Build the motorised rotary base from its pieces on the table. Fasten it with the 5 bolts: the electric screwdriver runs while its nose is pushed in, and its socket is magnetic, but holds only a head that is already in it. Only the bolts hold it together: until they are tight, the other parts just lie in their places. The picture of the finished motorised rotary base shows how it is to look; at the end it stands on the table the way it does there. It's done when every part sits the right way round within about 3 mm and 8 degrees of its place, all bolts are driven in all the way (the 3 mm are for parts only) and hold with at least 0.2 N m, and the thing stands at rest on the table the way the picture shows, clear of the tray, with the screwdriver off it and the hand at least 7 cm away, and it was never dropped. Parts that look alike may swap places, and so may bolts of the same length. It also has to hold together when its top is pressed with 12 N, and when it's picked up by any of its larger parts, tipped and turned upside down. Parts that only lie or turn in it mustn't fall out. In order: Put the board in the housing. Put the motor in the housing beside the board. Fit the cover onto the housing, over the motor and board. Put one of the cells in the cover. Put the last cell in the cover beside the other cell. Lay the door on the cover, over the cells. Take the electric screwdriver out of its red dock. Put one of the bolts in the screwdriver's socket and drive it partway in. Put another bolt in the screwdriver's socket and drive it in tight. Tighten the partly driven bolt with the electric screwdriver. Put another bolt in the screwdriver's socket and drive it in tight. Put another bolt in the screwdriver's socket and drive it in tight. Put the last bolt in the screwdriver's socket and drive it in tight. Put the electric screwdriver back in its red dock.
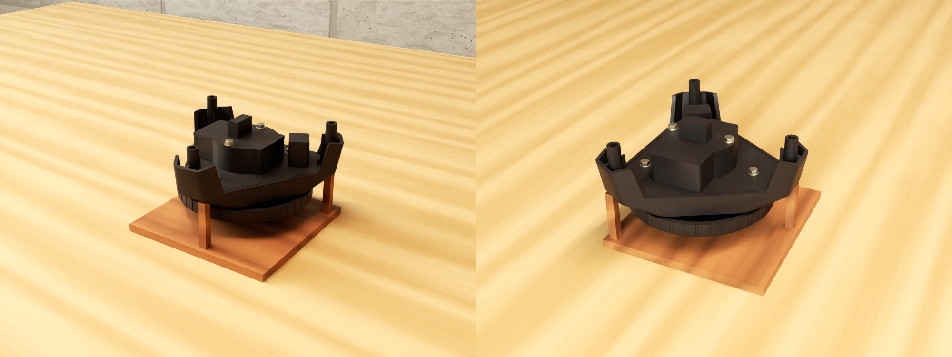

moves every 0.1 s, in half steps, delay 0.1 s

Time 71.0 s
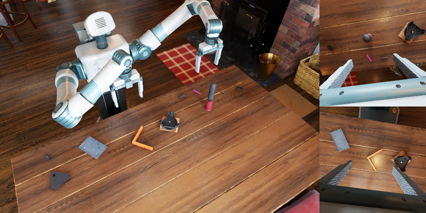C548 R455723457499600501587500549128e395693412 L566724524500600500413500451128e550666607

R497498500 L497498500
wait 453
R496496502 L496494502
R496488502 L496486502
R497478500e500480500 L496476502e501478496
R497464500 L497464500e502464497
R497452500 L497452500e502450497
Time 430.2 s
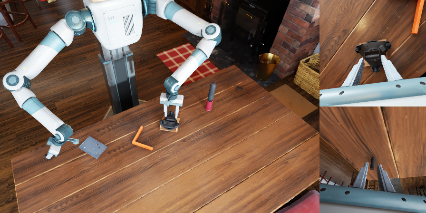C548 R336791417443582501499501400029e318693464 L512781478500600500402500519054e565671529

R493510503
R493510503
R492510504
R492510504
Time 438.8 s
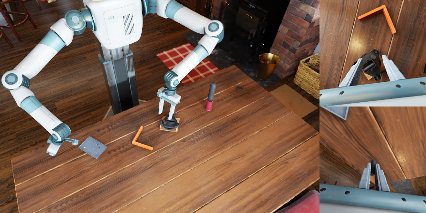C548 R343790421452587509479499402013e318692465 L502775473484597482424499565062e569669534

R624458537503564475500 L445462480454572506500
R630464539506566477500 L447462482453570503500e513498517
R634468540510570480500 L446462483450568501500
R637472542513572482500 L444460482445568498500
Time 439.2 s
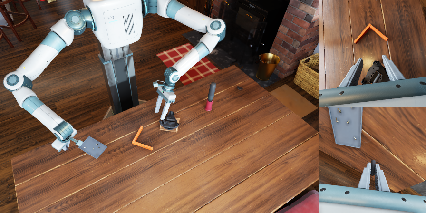C548 R363783426470592525446505416013e321693462 L493769469471590467456517588062e572669537

R638474540517572483500 L442458481442566495500
R640476541522572486500 L444458482440564494500
R640476541525572489500e552530478 L444458482440560491500
R639474543529570494500 L445458480437558489500
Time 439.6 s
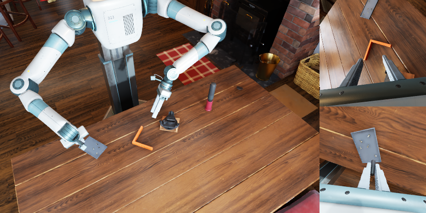C548 R386780432492591541418518445013e328698459 L484762466459578454490547588062e574671540

R640472541531570495500 L445458480436556486500
R640470541536568498500 L445464480439548486500
R638470540539566501500 L449474478448538487500
R639470543543564501500 L456494476463526490500
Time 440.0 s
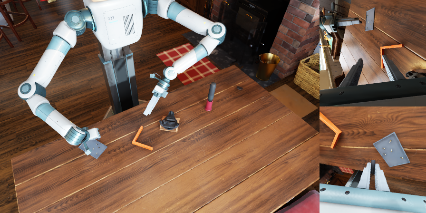C548 R408776438513582556405525484013e336703457 L475756462449564443519573566062e575677543

R639468543546562504500 L461506472476516495500
R637468542551558507500 L472514477487508498500
R637468539553556508500 L480512483
R637468539556552511500
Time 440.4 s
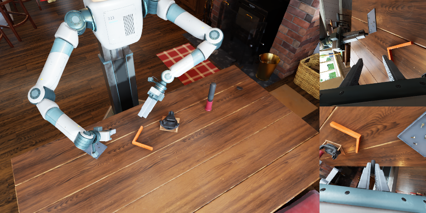C548 R431771444532566568405521524013e346709455 L469757457445558440527580553062e572685541

R635466538559548513500
R632466536560544516500
R622468533557538514500
R599474527546530511500
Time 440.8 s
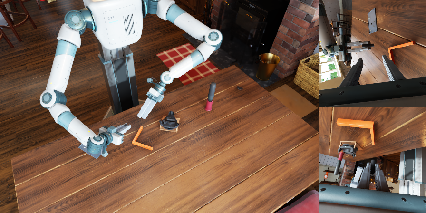C548 R453766450547545576415501552013e358716455 L468758456445558440527581552062e571687541

R572480520534520507500
R541486512521512505500
hold
R506496505
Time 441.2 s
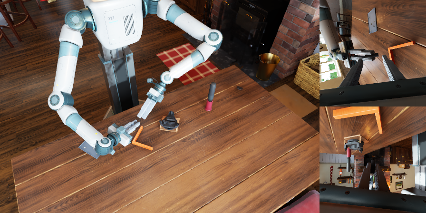C548 R464763452554533578421487560013e366721457 L468758456445558440527581552062e571687541

hold
hold
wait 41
L497500500
L496502499
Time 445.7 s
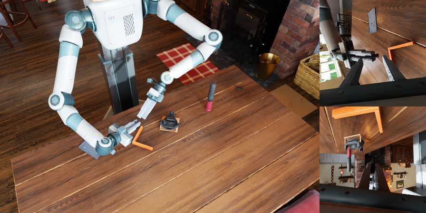C548 R464763453554532578421486560013e366721457 L468758456445558440527581552062e571687541

L491504496500498503500
L489508492
L485510490
L483512486500500503500
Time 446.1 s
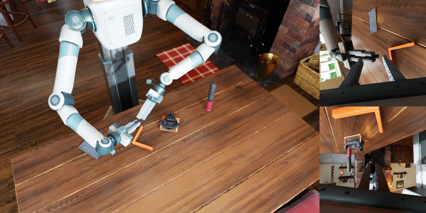C548 R464763453554532578421486560013e366721457 L467759455445557439526581553062e570688540

L485512487
L488512486
L490510490
L492506494
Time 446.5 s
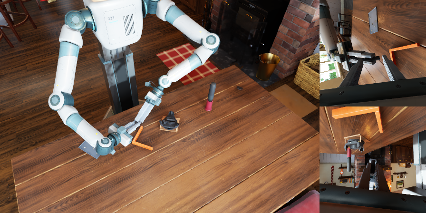C548 R464763453554532578421486560013e366721457 L465762453444557440525581553062e567690538

hold
L497500500
hold
hold
hold
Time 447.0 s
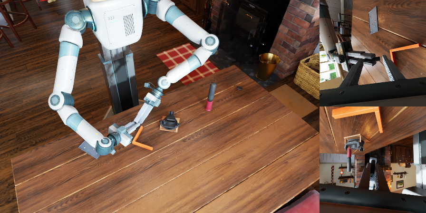C548 R464763453554532578421486560013e366721457 L464762452444557440525581553062e566691537

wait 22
L500498503500500500496
hold
L500498503500500500496
hold
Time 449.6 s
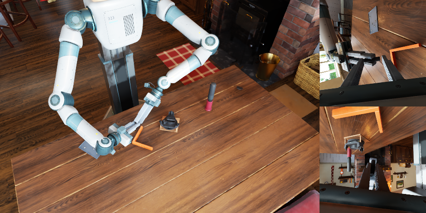C548 R464763453554532578421486560013e366721457 L464762452444557440525581553054e566691537

L500498503500500500496
hold
L500498503500500500496
hold
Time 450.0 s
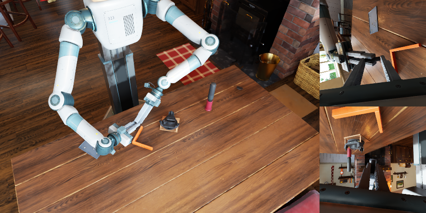C548 R464763453554532578421486560013e366721457 L464762452444557440525581553049e566691537

L500500503500500500496
hold
L500500503500500500496
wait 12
R499496502500500500514
R499496502500500500511
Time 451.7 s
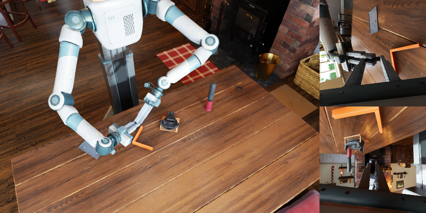C548 R464763453554532578421486560016e366721457 L464762452444557440525581553048e566691537

hold
hold
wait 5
R498496499
R495494494
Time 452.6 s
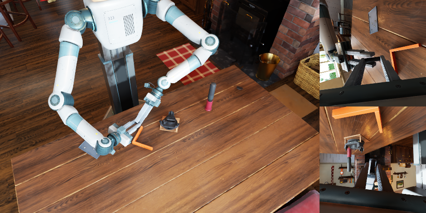C548 R464763453554532578421486560024e366721457 L464763452444557440525581553048e566691537

R487488483
R480484473 L502498504500498500500
R476482465 L506500505506494502500
R474482464 L514504508515490503500
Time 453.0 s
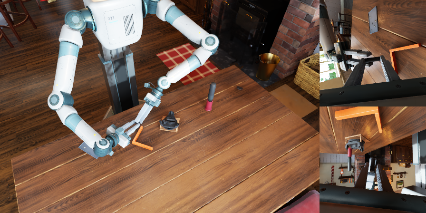C548 R462762449554532578422486560024e366720456 L464763452444557440525581554048e566691537

R477484471 L527508514529480508500
R484488478 L542514520543470511500
L555518527555458512500
L564522531562450513500
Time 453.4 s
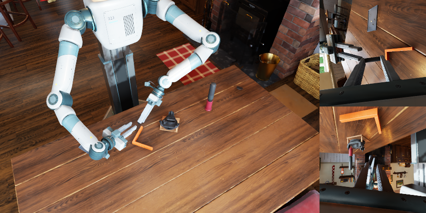C548 R458759444554532578422486560024e366717454 L468764454449564443514571569048e567688536

R499496502 L567522533565444512500e501428478
L569522535565440512500
L569520535563436508500
L568522536560434506500
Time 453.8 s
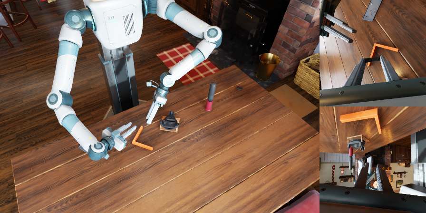C548 R458759444554532578421486560024e367716454 L479768458459579455483542589048e568678534

L566520535556434504500e494466484
L564518534552434500500
L567518533551430497500
L569518535549428493500
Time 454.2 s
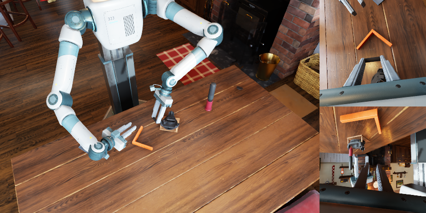C548 R458759444554532578421486560024e366717454 L490772464472591468449514585048e568672532

L569518535546424491500
L570518536544422487500e482490480
L570518536540422485500
L569518535537424482500
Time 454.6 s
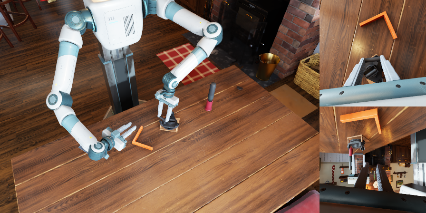C548 R458759444554532578421486560024e366717454 L501775469486598484418498558048e567670531

L558522532530434482500
L546522525523448485500
L529520518514466488500
L516518512507480493500
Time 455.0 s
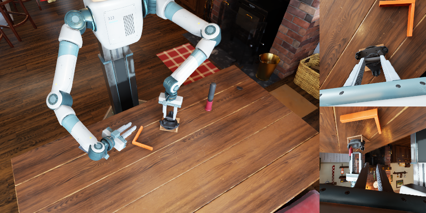C548 R458759444554532578421486560024e366717454 L510779473498600498403499525048e564670528

hold
hold
hold
hold
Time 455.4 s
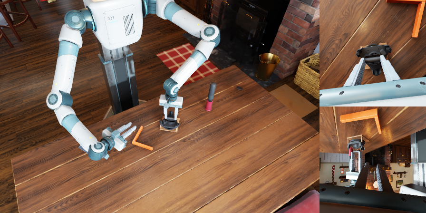C548 R458759444554532578421486560024e366717454 L512781474501600500402500519048e563671527

hold
L500498503
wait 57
L500500503
L500502503
L500506503
L500508503
L500510503
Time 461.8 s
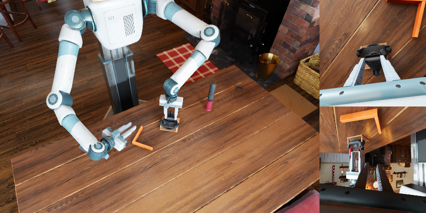C548 R458759444554532578421486560024e366717454 L512781474501600500402500519048e563672527

L500510503e494504495
L500510503
L500512503
L500512503
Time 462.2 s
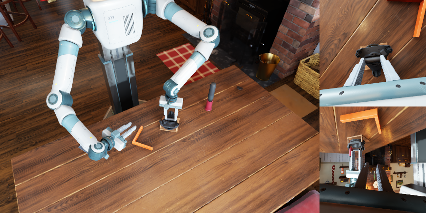C548 R458759444554532578421486560024e367716454 L512783474501600501402500519048e563673527

L500514503
L500512503
L500512503
L502512504
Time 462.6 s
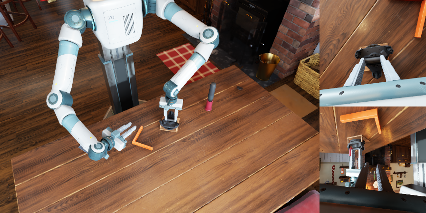C548 R458759444554532578421486560024e367716454 L512786474501600500402500519048e562674527

L502512504
L500512503
L500510503
L500498503
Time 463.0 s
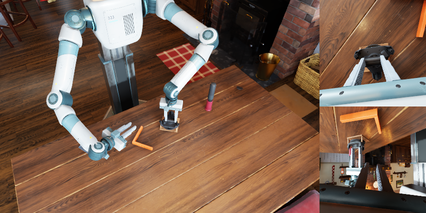C548 R458759444554532578421486560024e367716454 L512788474500600501402500519048e562676527

L500498503500500500505
hold
hold
hold
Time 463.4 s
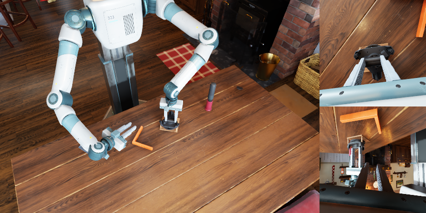C548 R458759444554532578421486560024e367716454 L512788474500600501402500519048e562676527

hold
hold
hold
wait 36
L500498503500500500514
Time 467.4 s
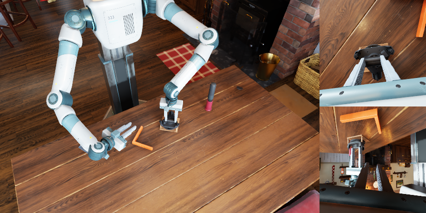C548 R458759444554532578421486560024e367716454 L512788474500600501402500519048e562676527

L500498503500500500506
hold
hold
hold
hold
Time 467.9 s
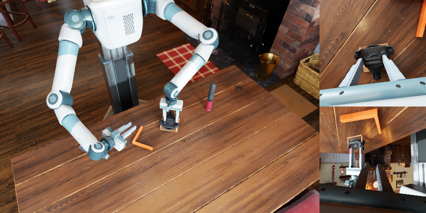C548 R458759444554532578421486560024e367716454 L512788474500600501402500519062e562676527

hold
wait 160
L500492503
L500484503
L505468506498496499500
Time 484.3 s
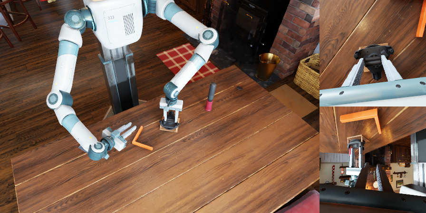C548 R458759444554532578421486560024e367716454 L512787474500600501402500519054e562676527

L513454509498492499508
L529438521497482500500
L547428534499472502500
L567420548498460503500e564446568
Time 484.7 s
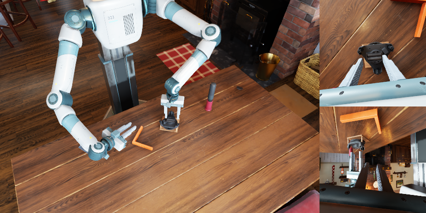C548 R458759444554532578421486560024e367716454 L515780476501600500401501513062e565672529

L580416557498454503500
L584416561498450503500
L587416560498448503500
L586422559498448503500
